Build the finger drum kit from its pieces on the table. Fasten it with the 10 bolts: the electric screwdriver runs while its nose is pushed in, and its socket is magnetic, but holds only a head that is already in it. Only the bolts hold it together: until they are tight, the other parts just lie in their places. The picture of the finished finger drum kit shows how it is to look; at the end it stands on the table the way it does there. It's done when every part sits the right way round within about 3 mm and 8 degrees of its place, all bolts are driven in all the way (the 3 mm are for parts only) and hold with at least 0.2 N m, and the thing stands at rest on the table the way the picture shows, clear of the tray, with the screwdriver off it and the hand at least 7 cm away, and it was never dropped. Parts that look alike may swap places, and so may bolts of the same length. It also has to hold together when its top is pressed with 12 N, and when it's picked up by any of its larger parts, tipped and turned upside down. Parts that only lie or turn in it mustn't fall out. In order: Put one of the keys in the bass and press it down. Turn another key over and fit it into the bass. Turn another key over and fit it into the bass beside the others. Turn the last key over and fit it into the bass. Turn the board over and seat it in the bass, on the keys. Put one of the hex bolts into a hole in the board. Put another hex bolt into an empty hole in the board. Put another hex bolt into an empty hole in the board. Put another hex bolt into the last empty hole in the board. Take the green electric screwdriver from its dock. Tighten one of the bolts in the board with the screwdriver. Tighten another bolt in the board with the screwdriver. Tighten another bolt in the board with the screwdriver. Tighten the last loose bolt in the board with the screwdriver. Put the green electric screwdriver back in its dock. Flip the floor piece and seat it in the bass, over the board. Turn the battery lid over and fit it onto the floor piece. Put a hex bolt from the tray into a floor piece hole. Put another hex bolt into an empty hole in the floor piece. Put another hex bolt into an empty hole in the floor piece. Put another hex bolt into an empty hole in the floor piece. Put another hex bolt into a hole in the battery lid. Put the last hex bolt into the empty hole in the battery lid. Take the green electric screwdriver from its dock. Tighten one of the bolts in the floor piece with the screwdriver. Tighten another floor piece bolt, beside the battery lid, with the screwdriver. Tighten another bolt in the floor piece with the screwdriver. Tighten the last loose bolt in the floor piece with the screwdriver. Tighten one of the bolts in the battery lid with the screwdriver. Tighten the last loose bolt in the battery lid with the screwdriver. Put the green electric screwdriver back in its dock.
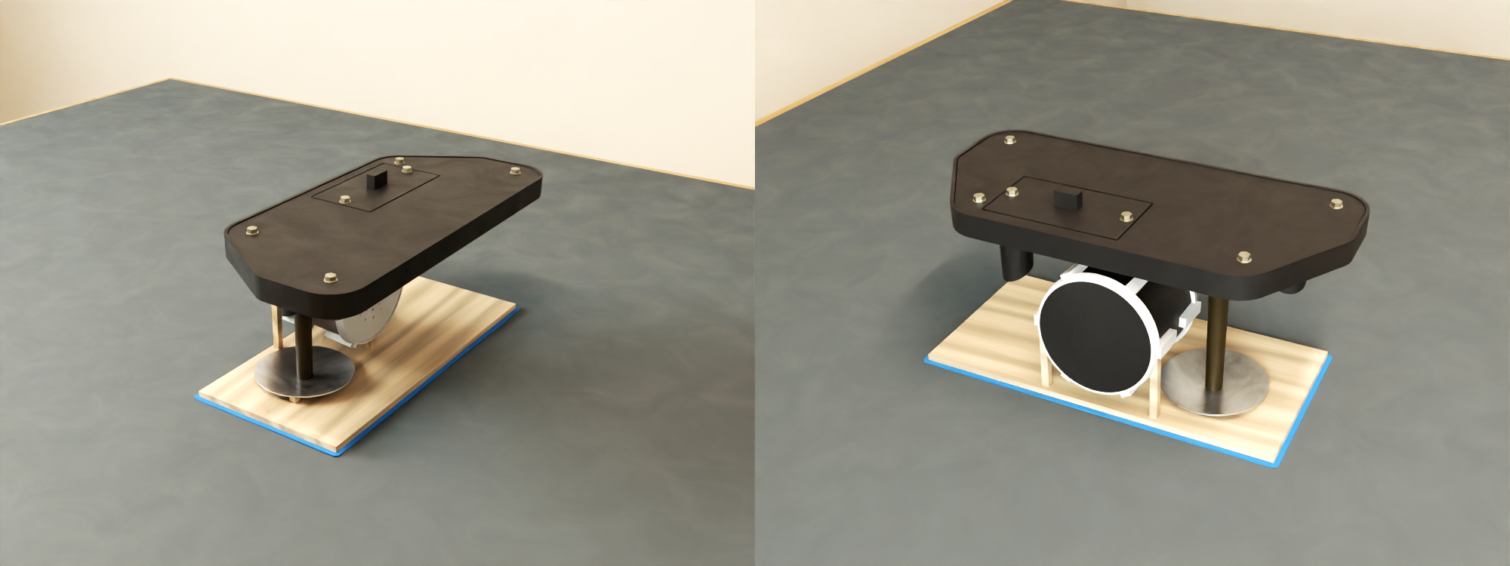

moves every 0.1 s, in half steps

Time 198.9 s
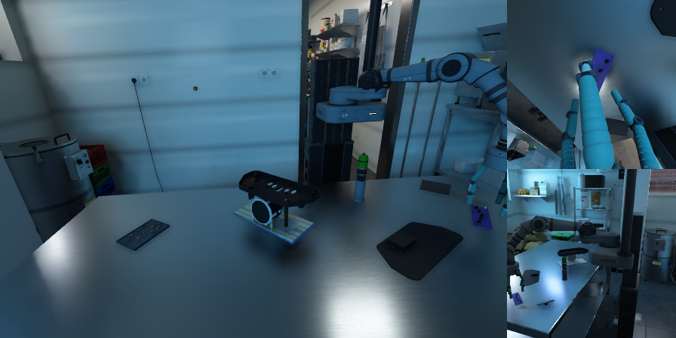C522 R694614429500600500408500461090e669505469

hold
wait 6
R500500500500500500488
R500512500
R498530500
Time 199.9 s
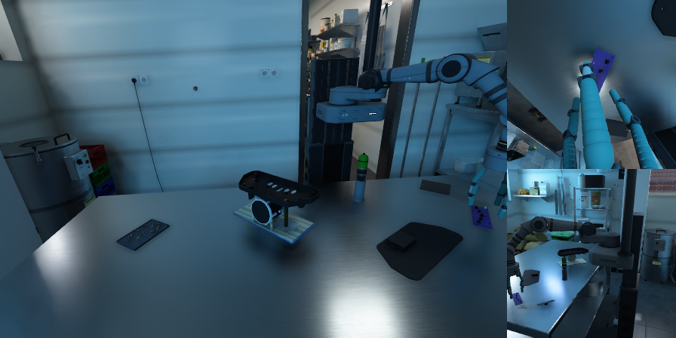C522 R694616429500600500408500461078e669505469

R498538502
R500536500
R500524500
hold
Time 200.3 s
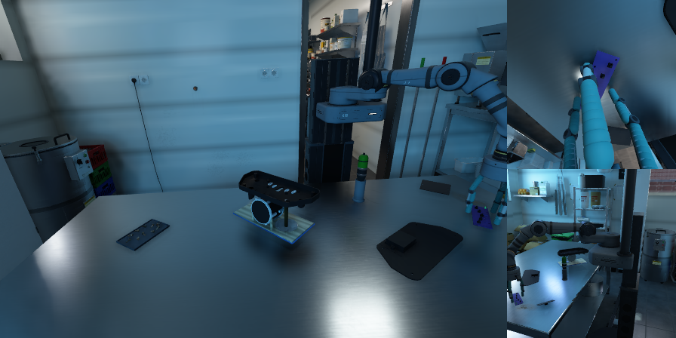C522 R694623429500600500408500461078e669512468

hold
hold
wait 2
R500504500
R500508502
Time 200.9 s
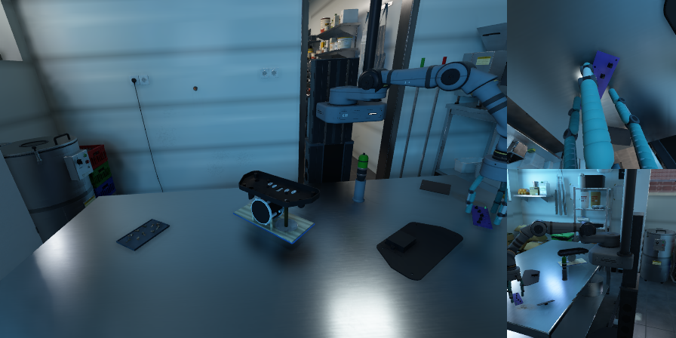C522 R694623429500600500408500461078e669512468

R500510502
R502510500
R502510500
R500508500
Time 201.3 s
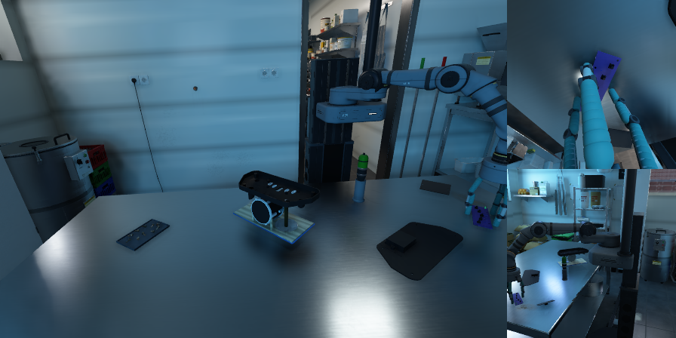C522 R694624429500600500408500461078e669514468

R500500500
hold
hold
hold
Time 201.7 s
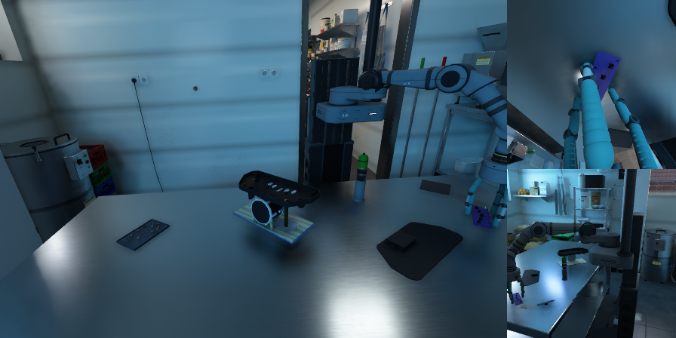C522 R694624430500600500408500461078e669513468

hold
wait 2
R502500500500500500494
R502498498
hold
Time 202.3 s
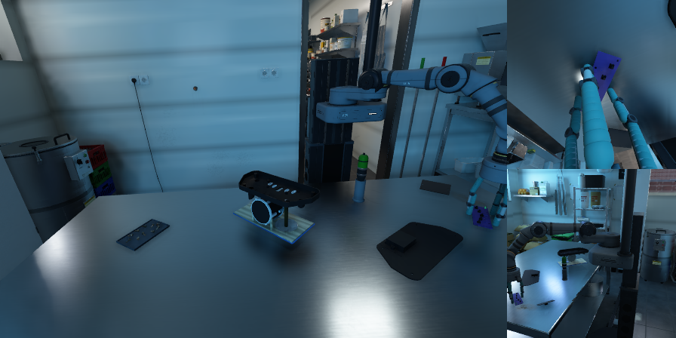C522 R694624429500600500408500461072e669513468

hold
R500498500500500500487
hold
hold
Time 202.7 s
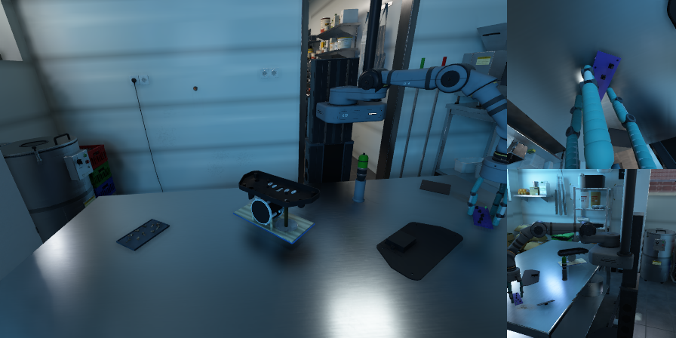C522 R694624429500600500408500461067e669513468

hold
hold
R500500500500500500490
hold
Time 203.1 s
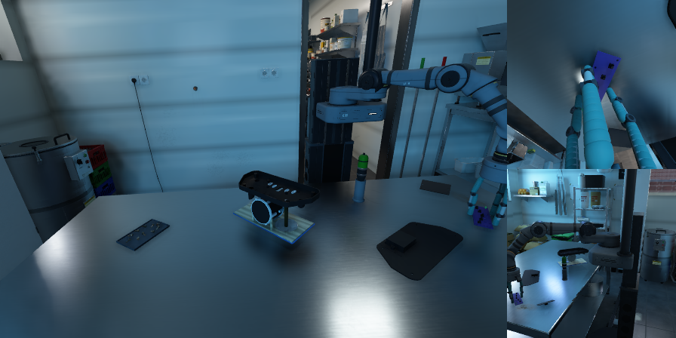C522 R694624429500600500408500461066e669513468

hold
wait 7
R500490500500502500500
R498468500500504500500
R486452503502510500500
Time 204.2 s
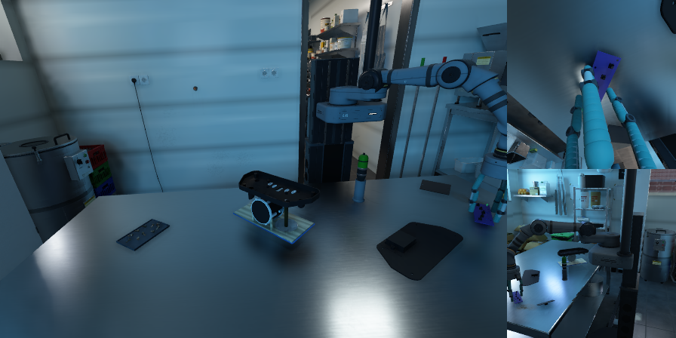C522 R694619429500600499407500463066e669510468

R460444506502520500500
R432448507504530499500
R414456509504536499500
R404464510504540499500
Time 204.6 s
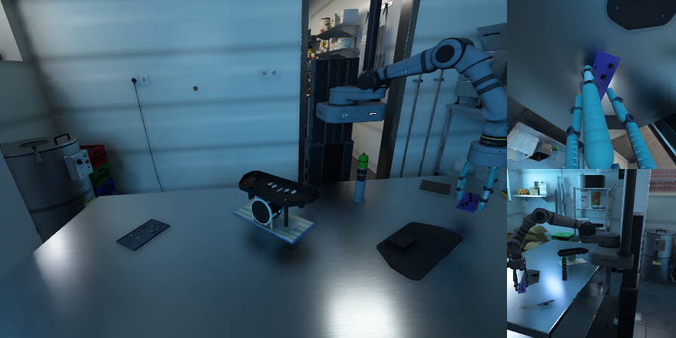C522 R679609431502600501401502486066e661494467

R405470512504542499500
R401474513506546501500
R401478513506548501500
R401478513504548501500
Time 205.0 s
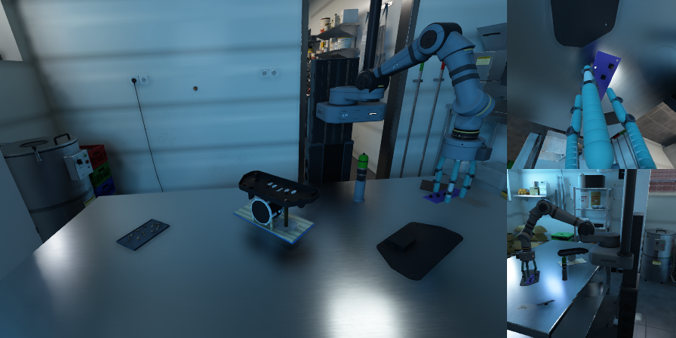C522 R657603433503600503402502522066e647483466

R401478513504550501500
R399478514506552501500
R401480513506552499500
R403480513506552501500
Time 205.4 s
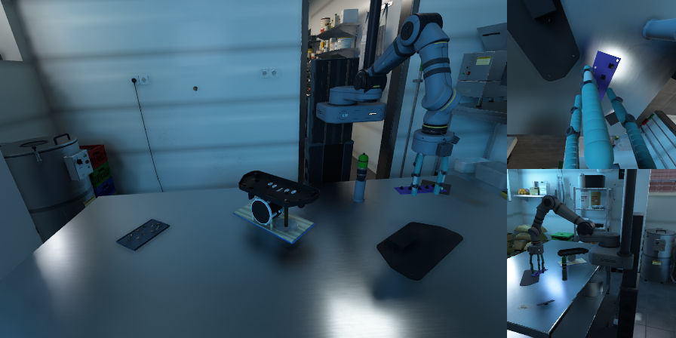C522 R635598436505600504419502558066e631476466

R403480513506554501500
R401480513507556503500
R398480512507556503500
R400480511507556503500
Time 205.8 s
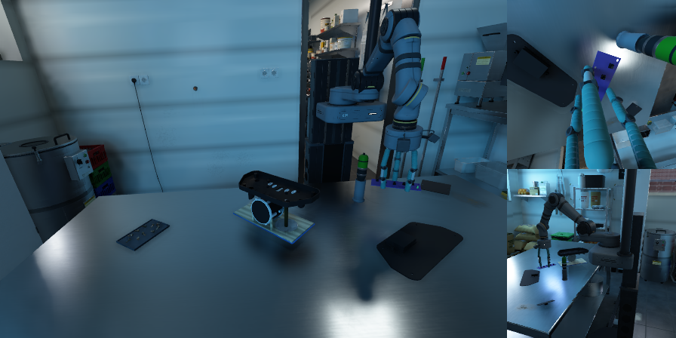C522 R613594439507600506450498587066e615472467

R402480511509556502500
R402480511509556502500
R402480511507556503500
R400480511507556503500
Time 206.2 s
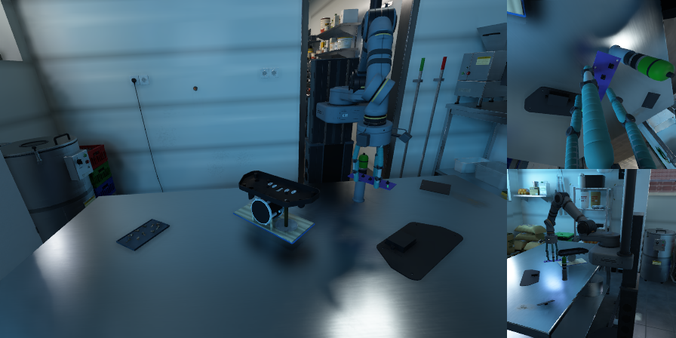C522 R592589441509599509492492599066e599470470

R400478511507556503500
R402478511509554502500
R403480513509554504500
R403482513509552504500
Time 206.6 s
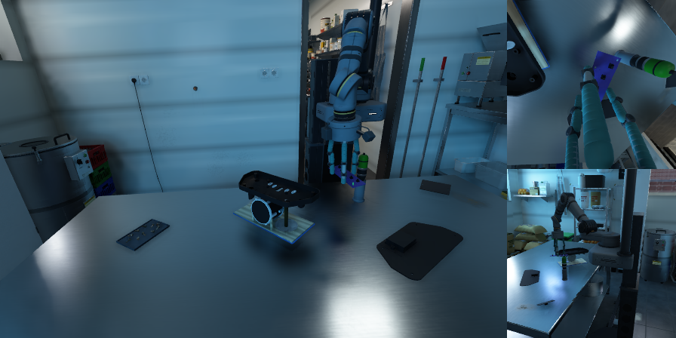C522 R570585444511599511534486593066e585471473

R400480511507550505500
R400480511507550505500
R403480513509550504500
R403480513509548504500
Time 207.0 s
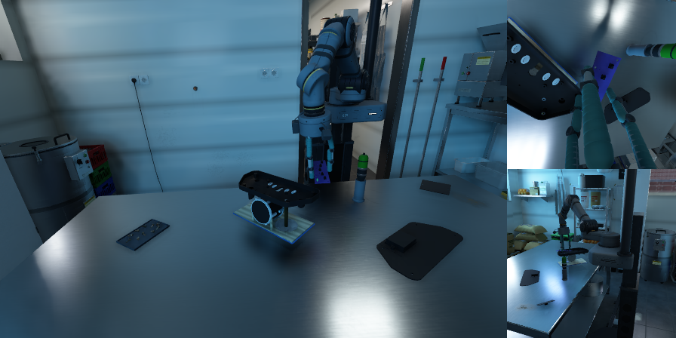C522 R548580447513598513566482572066e570474476

R400484511507546505500
R398488512507544505500
R398494512507540505500
R405504512505536505500
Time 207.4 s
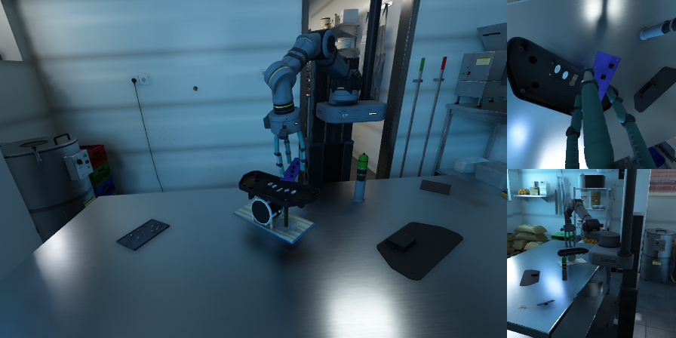C522 R526578450514598515587481546066e555482478

R418520510505532505500
R442534505505528503500
R472546501503520504500
R490544500501514504500
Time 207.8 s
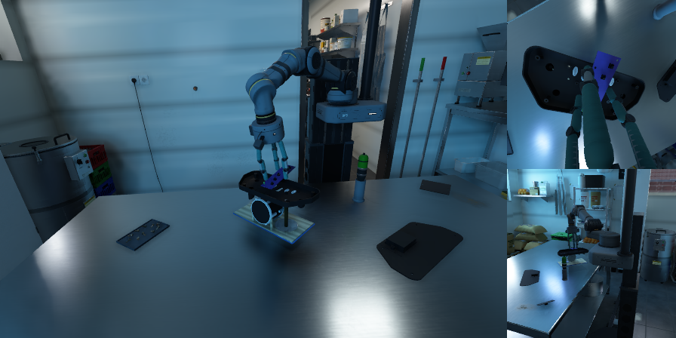C522 R515586451515598515594481528066e544494479

R500532498
R500518498
R500508500
hold
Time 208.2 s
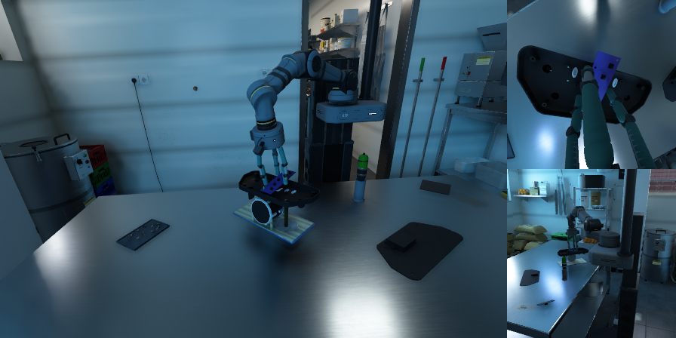C522 R515589451514598515595482526066e544496478

hold
hold
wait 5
R500502500
R500506500
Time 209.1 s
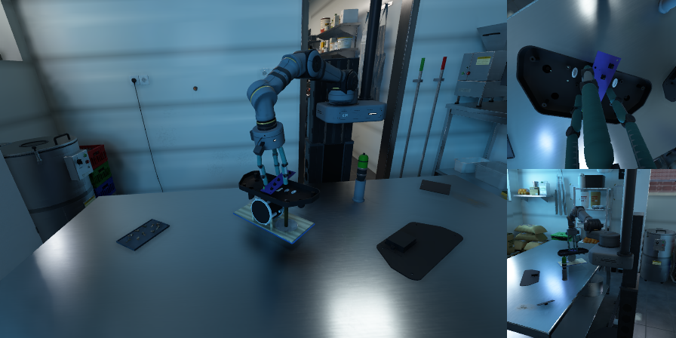C522 R515589451514598515595482526066e544496478

R500508500
R500508500
R500508500
R500508498
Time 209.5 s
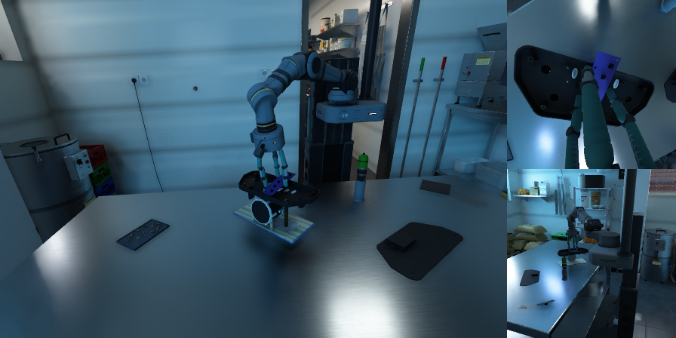C522 R515591451514598515595482526066e544497478

R500510498
R500510500
R500510500
R500510500
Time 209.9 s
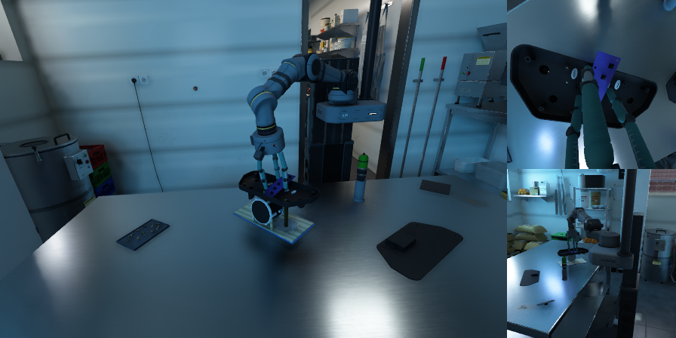C522 R515593451514598515595482526066e544499478

R500508500
R500500500
hold
hold
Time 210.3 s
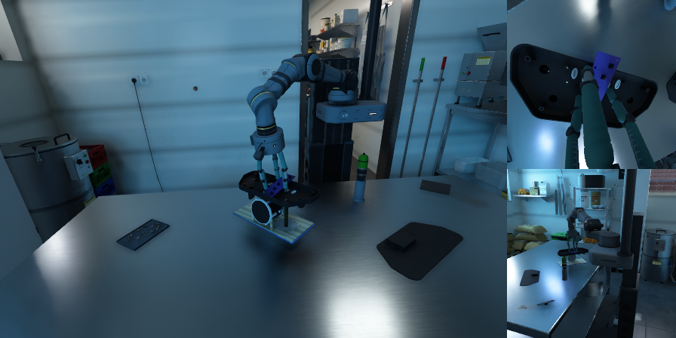C522 R515593451514598515595482526066e544499478

hold
hold
hold
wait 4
R500500500500500500514
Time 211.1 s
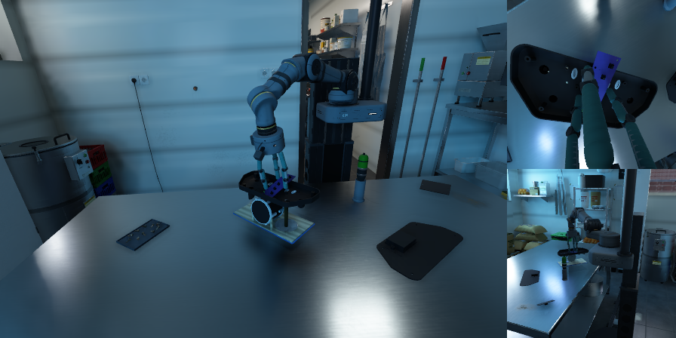C522 R515593451514598515595482526067e544499478

hold
hold
hold
hold
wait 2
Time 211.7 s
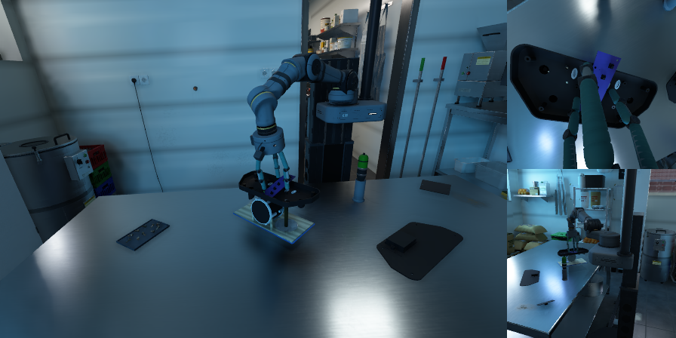C522 R515593451514598515595482526080e544499478

R500490500
R500472500
R500458500
R500452500
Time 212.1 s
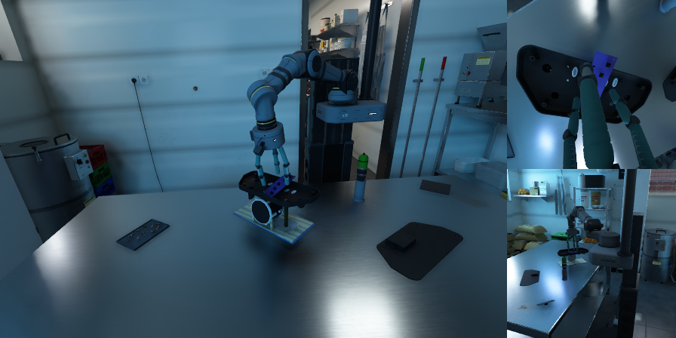C522 R515588451514598515595482526080e545495478

R500464502
R500484502
hold
hold
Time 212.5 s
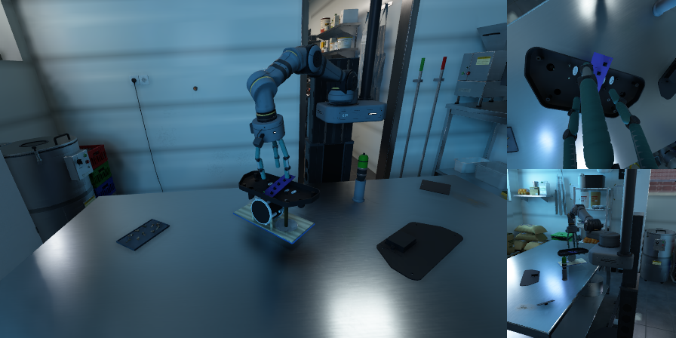C522 R515583451514598515595482526080e545493479

hold
hold
B500497500
B500491500
B500482500
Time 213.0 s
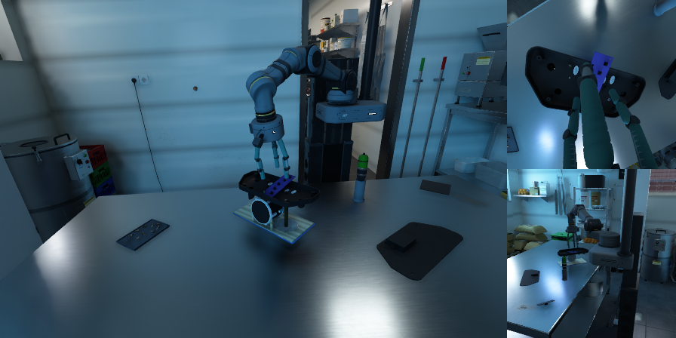C522 R514583451514598515595482526080e543493479

R496502501 B500474500
B500466500
B499459500
B499452500
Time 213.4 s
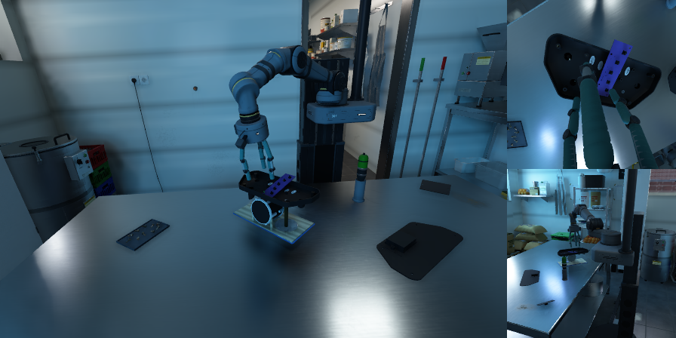C522 R500583450514598515595482526080e529493479

B500446500
B499441499
B499437499
B499434500
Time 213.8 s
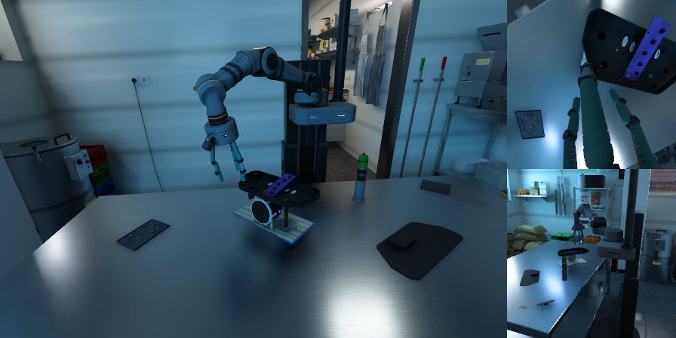C522 R474583450514598515595482526080e504493478

B499432500
B499430500
B499430500
B500432500
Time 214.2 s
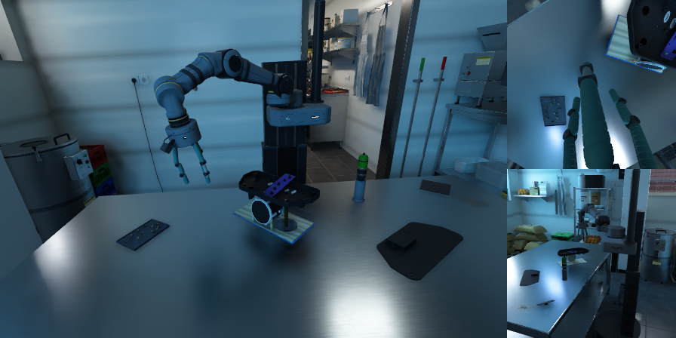C522 R443583449514598515595482526080e473493477

B499433499
B499436499
B500440500
B499444500
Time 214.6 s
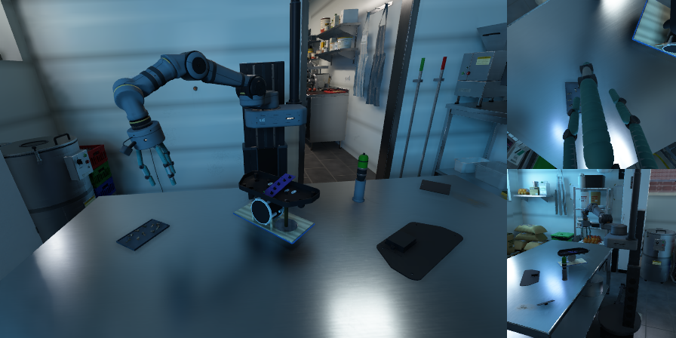C522 R414583448515598515595482526080e444493476

B499450500
B500457500
B500463500
B499470500
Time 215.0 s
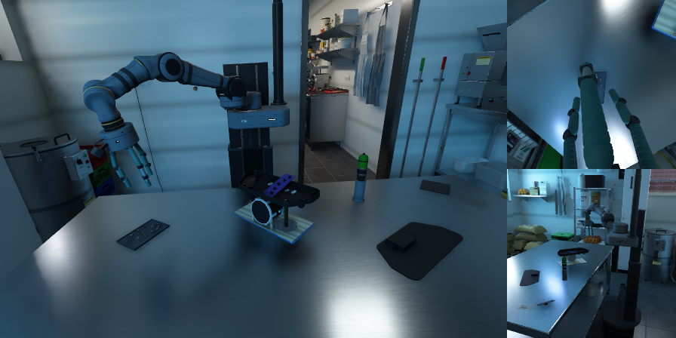C522 R395583448515598515595482526080e424493476

B499478500
B500487500
hold
hold
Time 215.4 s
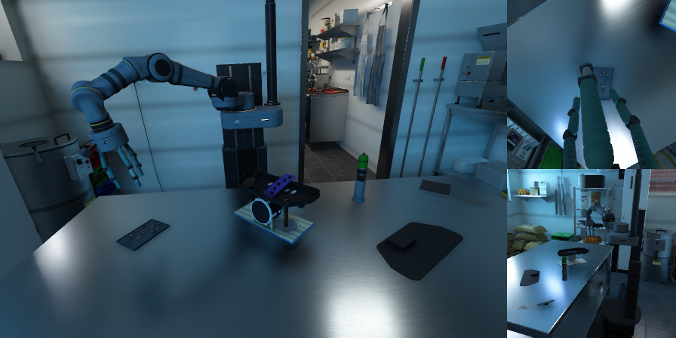C522 R388583448515598515595482526080e418493476

hold
hold
hold
hold
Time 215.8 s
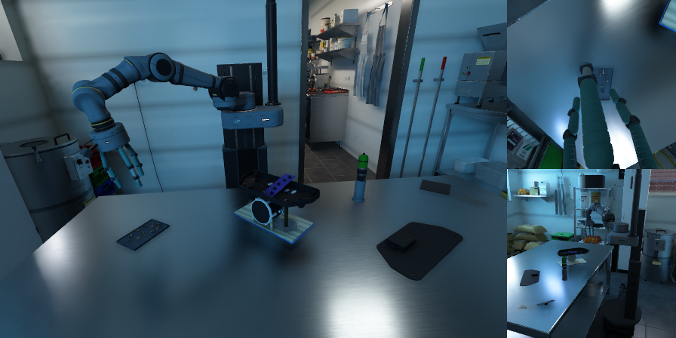C522 R388583448514598515595482526080e418493476

hold
hold
hold
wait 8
R500498500
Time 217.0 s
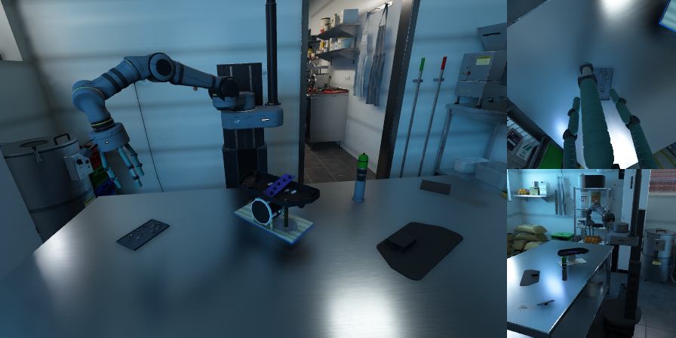C522 R388583448514598515595482526080e418493476

R504482501
R511464502500498500460
R538460509505476495460
R568468515510450488460
